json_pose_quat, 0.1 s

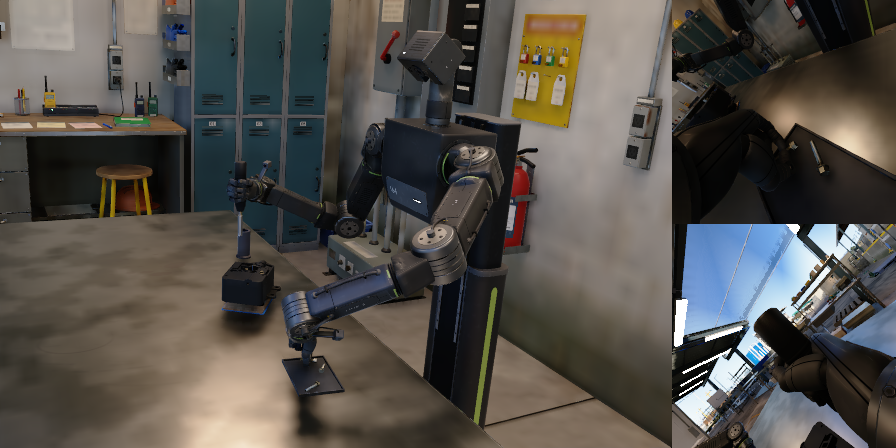R 475 -249 283, 7 99 9, 98 -8 15, 0, tips 30 52 88, 16 29 62, 4 30 63, -7 24 59, -17 23 59. L 475 209 2, -4 -8 -100, 48 88 -9, 0, tips 15 -35 89, 16 -45 91, 5 -38 53, -9 -36 47, -18 -35 43. Base. Camera 1021 1375 699, -43 -86 -28, -90 43 6
{"right": {"position": [0.475, -0.249, 0.283], "rotation": [0.461, -0.457, -0.495, -0.578], "gripper": 0.000, "thumb": [0.030, 0.052, 0.088], "index": [0.016, 0.029, 0.062], "middle": [0.004, 0.030, 0.063], "ring": [-0.007, 0.024, 0.059], "little": [-0.017, 0.023, 0.059]}, "left": {"position": [0.475, 0.209, 0.002], "rotation": [0.009, -0.246, -0.968, 0.043], "gripper": 0.000, "thumb": [0.015, -0.035, 0.089], "index": [0.016, -0.045, 0.091], "middle": [0.005, -0.038, 0.053], "ring": [-0.009, -0.036, 0.047], "little": [-0.018, -0.035, 0.043]}, "base": [0.000, 0.000, 0.000]}

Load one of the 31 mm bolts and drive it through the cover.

{"right": {"position": [0.475, -0.249, 0.284], "rotation": [0.460, -0.459, -0.497, -0.576], "thumb": [0.028, 0.062, 0.081], "index": [0.017, 0.038, 0.043], "middle": [0.005, 0.035, 0.042], "ring": [-0.008, 0.034, 0.041], "little": [-0.019, 0.034, 0.037]}, "left": {"position": [0.476, 0.209, 0.015], "rotation": [0.009, -0.239, -0.970, 0.043], "thumb": [0.017, -0.047, 0.081], "index": [0.019, -0.032, 0.081], "ring": [-0.009, -0.037, 0.047], "little": [-0.018, -0.034, 0.043]}}
